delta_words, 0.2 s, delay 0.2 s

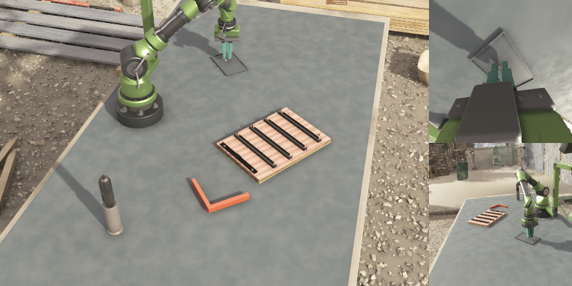R 30 1171 1857, 0 100 -1, 100 0 -4, 11. Camera 1203, -1 66 75, 100 2 0

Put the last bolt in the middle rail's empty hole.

R left 2 down 14 near 18 ccw 16
